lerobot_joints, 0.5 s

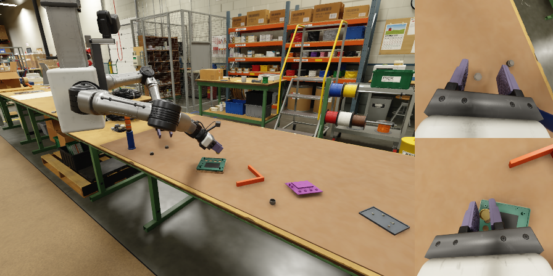R joints 84 48 -112 106 24 -62 -81, 605 -285 86, 73 -17 -66, -23 -97 0, 22. L joints 99 33 -135 120 -41 2 -61, 397 35 90, -2 -77 -63, -100 -2 6, 58. Torso joints 282. Base. Camera 170 -1258 537, 34 88 -35, 93 -37 -2
{"right_j1.pos": 84.3, "right_j2.pos": 48.5, "right_j3.pos": -112.5, "right_j4.pos": 105.7, "right_j5.pos": 23.6, "right_j6.pos": -62.2, "right_j7.pos": -80.7, "right_grip.pos": 23, "left_j1.pos": 99.1, "left_j2.pos": 32.5, "left_j3.pos": -135.4, "left_j4.pos": 119.5, "left_j5.pos": -40.7, "left_j6.pos": 1.6, "left_j7.pos": -61.1, "left_grip.pos": 61, "t1.pos": 281.7, "forward.pos": 0.0, "left.pos": 0.0, "turn_left.pos": 0.0}

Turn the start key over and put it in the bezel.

{"right_j1.pos": 82.5, "right_j2.pos": 48.3, "right_j3.pos": -112.8, "right_j4.pos": 103.7, "right_j5.pos": 20.5, "right_j6.pos": -59.9, "right_j7.pos": -80.1, "right_grip.pos": 16, "left_j1.pos": 100.0, "left_j2.pos": 30.7, "left_j3.pos": -137.4, "left_j4.pos": 120.2, "left_j5.pos": -42.3, "left_j6.pos": -0.8, "left_j7.pos": -62.6, "left_grip.pos": 67, "t1.pos": 281.7, "forward.pos": -0.1, "left.pos": 0.1, "turn_left.pos": 0.0}
